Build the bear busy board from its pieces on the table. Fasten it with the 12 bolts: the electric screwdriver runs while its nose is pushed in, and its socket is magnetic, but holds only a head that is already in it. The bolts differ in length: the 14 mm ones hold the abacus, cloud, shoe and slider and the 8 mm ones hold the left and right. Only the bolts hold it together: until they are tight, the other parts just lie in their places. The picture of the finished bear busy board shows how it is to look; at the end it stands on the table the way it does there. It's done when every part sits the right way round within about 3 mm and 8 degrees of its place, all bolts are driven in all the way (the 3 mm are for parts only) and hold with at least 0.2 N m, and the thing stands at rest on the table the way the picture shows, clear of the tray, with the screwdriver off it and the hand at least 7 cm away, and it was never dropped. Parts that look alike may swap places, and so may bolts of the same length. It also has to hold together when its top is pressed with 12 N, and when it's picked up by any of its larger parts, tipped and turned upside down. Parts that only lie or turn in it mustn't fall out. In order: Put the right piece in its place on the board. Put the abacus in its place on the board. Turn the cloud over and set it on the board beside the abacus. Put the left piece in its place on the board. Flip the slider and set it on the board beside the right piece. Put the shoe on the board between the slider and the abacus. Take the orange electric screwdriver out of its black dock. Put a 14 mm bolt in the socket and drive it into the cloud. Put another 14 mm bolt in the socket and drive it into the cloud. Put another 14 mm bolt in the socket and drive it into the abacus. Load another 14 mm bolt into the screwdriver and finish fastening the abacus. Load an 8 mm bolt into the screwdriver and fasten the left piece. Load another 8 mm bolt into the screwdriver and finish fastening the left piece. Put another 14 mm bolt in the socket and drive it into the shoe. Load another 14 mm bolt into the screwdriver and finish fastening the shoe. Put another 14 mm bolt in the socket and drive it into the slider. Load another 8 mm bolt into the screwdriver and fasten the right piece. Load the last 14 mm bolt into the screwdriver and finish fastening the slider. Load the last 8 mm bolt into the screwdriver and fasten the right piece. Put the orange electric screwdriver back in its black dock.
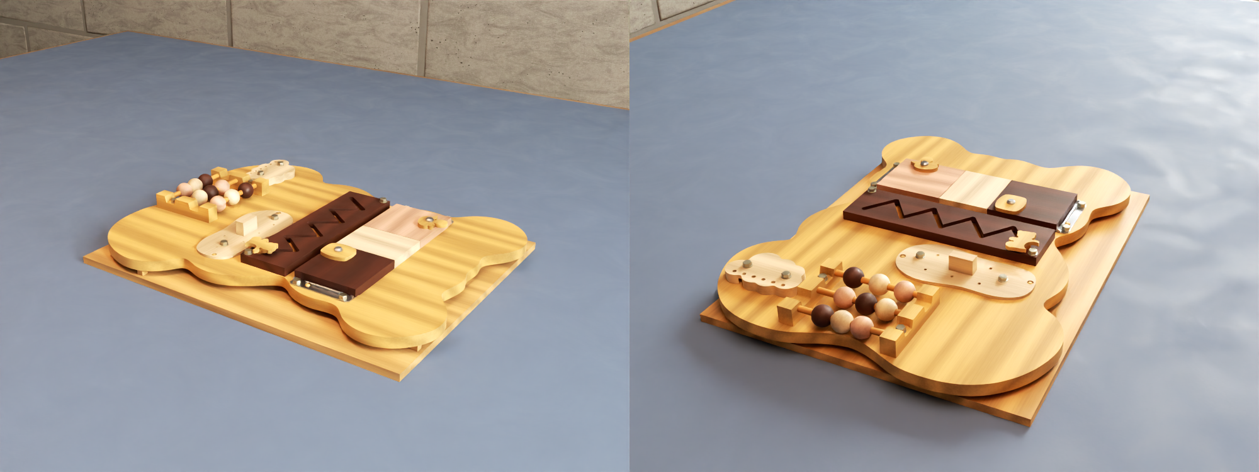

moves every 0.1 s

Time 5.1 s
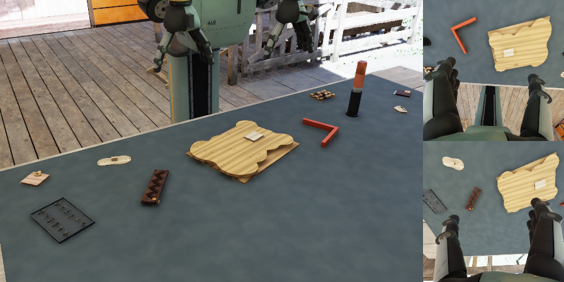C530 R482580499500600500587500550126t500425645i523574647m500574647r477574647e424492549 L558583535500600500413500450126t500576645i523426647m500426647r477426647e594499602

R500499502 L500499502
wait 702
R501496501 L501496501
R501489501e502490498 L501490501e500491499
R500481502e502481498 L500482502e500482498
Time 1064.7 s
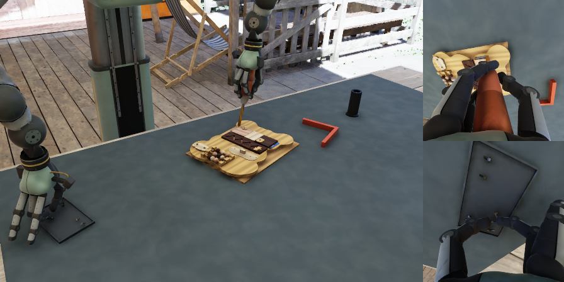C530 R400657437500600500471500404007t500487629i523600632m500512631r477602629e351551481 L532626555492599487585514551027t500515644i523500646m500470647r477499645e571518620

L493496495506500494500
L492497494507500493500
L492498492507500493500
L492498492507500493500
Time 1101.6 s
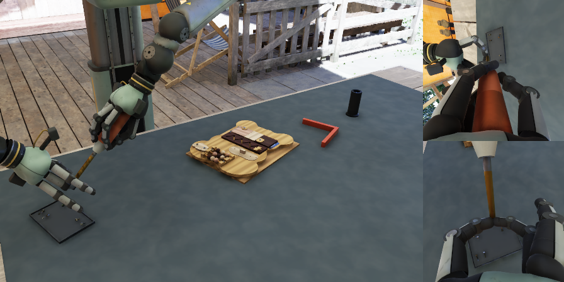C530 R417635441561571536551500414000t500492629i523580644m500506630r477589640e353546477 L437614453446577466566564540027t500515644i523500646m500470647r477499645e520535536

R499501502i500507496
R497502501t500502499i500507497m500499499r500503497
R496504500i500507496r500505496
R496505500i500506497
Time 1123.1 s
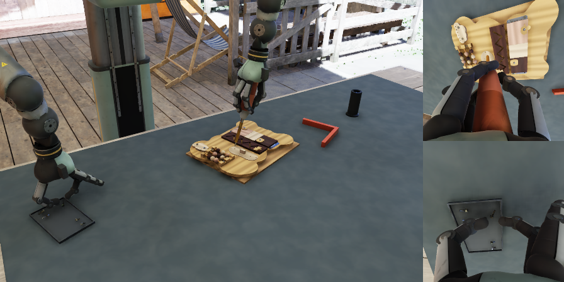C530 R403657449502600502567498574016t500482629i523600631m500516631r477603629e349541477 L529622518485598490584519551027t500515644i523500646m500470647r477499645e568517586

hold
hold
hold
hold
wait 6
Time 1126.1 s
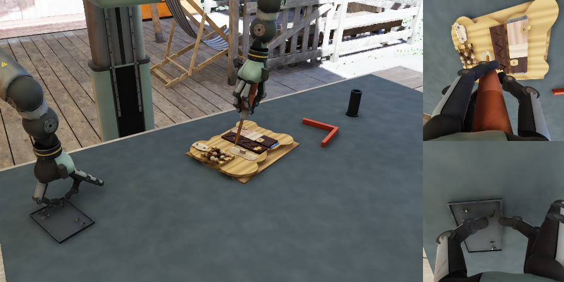C530 R403657449502600502567498574016t500482629i523600631m500516631r477603629e349541477 L529622518485598490584519551027t500515644i523500646m500470647r477499645e568517586

L500501500499500500500
L500503500
L500502500
L499500500
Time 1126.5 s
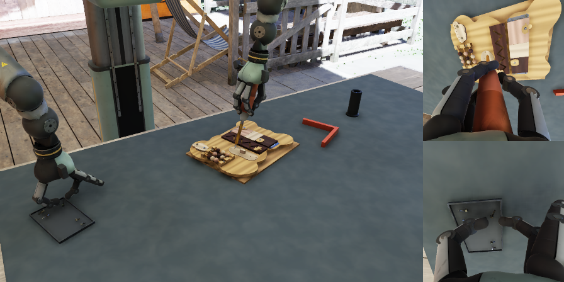C530 R403657449502600502567498574016t500482629i523600631m500516631r477603629e349541477 L529624518484598489584519551027t500515644i523500646m500470647r477499645e567518586

L498499500501500499500
L497499499502500498500
L495497497502500496500
L493497496503500494500
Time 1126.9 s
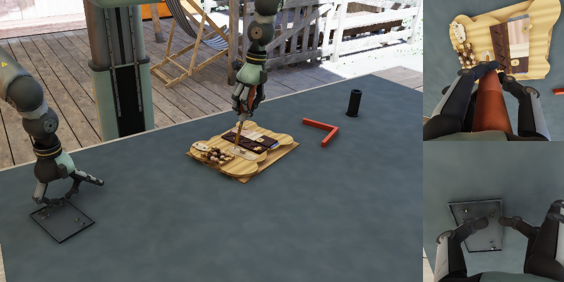C530 R403656449502600502567498574016t500482629i523600631m500516631r477603629e349541477 L528624517488599491585515551027t500515644i523500646m500470647r477499645e566518582

L492497496504500492500
L490497495505500492500
L490497495505500492500
L490497495505500492500
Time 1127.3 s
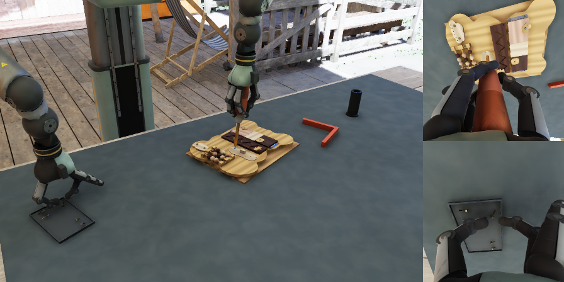C530 R403657449502600502567498574016t500482629i523600631m500516631r477603629e349541477 L524623515499600498586502552027t500515644i523500646m500470647r477499645e561517570

L489498495505500492500
L491498497503500494500
L496498499501500497500
hold
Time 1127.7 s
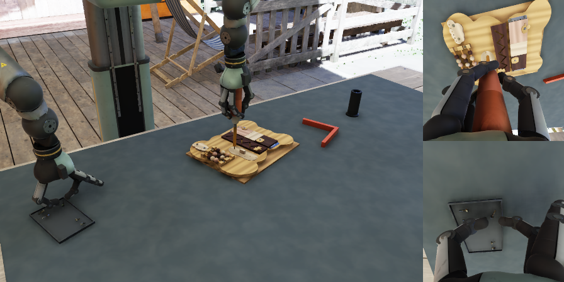C530 R403657448502600502567498574016t500482629i523600631m500516631r477603629e349541477 L521623513508600503585492552027t500515644i523500646m500470647r477499645e555517561

hold
hold
hold
hold
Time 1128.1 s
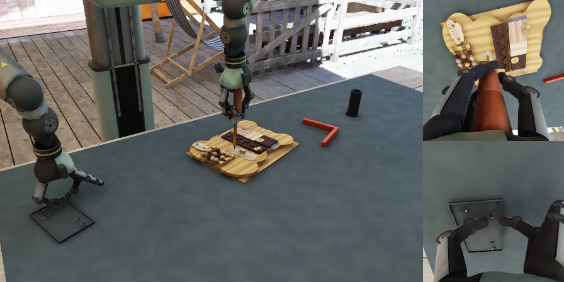C530 R403657449502600502567498574016t500482629i523600631m500516631r477603629e349541477 L521623513508600503585492551027t500515644i523500646m500470647r477499645e555517561

hold
hold
hold
hold
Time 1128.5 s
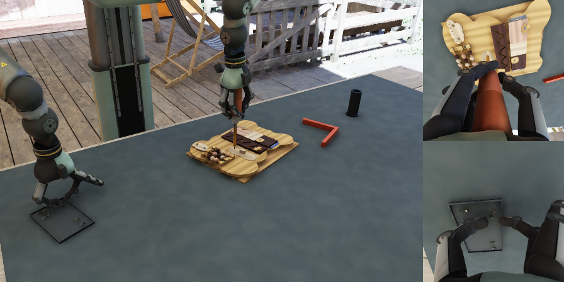C530 R403657449502600502567498574016t500482629i523600631m500516631r477603629e349541477 L521623513508600503585492551027t500515644i523500646m500470647r477499645e555517561

hold
hold
hold
hold
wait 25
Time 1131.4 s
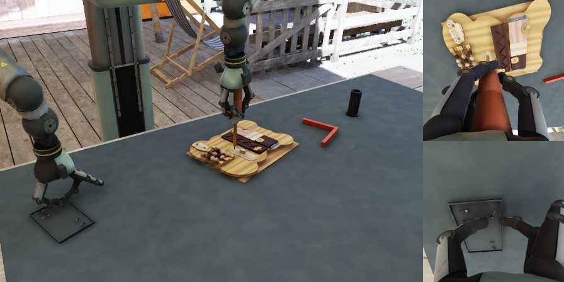C530 R403657449502600502567498574016t500482629i523600631m500516631r477603629e349541477 L521623513508600503585492551027t500515644i523500646m500470647r477499645e555517561

hold
hold
hold
hold
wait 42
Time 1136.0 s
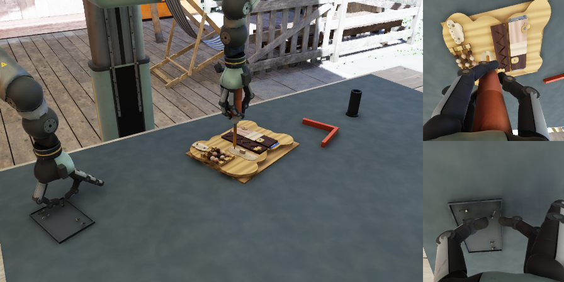C530 R403657449502600502567498574016t500482629i523600631m500516631r477603629e349541477 L521623513508600503585492551027t500515644i523500646m500470647r477499645e555517561

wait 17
L500501502
L500502502
L500502502
L500502501
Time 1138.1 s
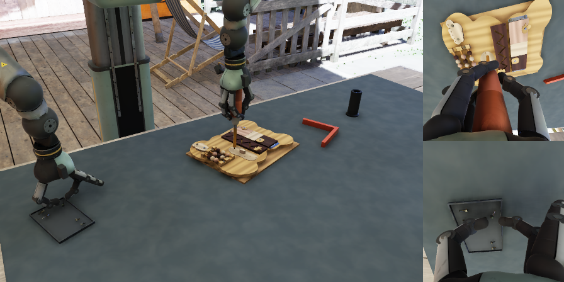C530 R403657449502600502567498574016t500482629i523600631m500516631r477603629e349541477 L521624513508600503585492551027t500515644i523500646m500470647r477499645e555518561

L500502501
L500502501
L500503501
L500503502
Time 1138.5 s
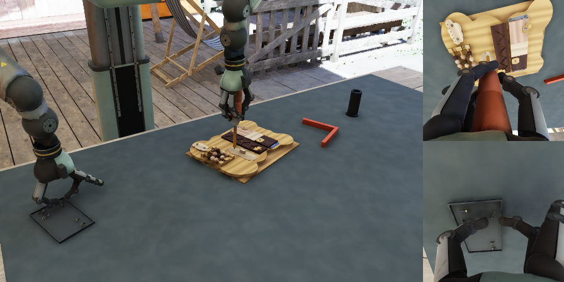C530 R403657449502600502567498574016t500482629i523600631m500516631r477603629e349541477 L521625513508600503585492551027t500515644i523500646m500470646r477499645e555518561

hold
L500503502r500500501
hold
hold
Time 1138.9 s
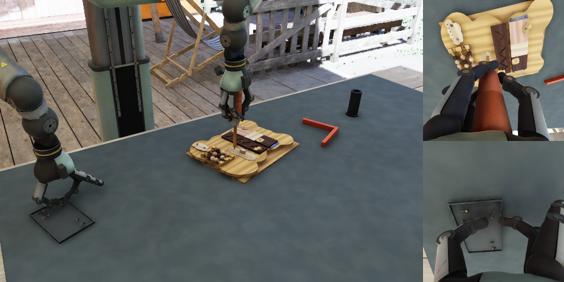C530 R403657449502600502567498574016t500482629i523600631m500516631r477603629e349541477 L521625513508600503585492551027t500515644i523500646m500470646r477499646e555518561

hold
hold
hold
hold
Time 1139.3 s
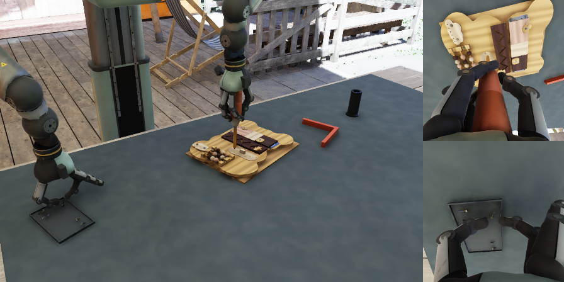C530 R403657449502600502567498574016t500482629i523600631m500516631r477603629e349541477 L521625513508600503585492551027t500515644i523500646m500470646r477499646e555518561

Le502530509
L500503501e502530509
hold
R500500501
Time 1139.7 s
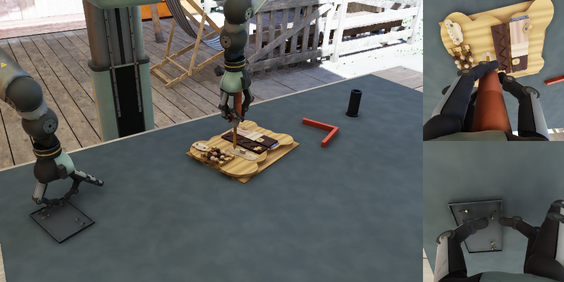C530 R403657449502600502567498574016t500482629i523600631m500516631r477603629e349541477 L521626513508600503585492551027t500515644i523500646m500470646r477499646e556525564

R500502500499500501500 L500502502
R500505500
R500506500 L500503502
R500505501
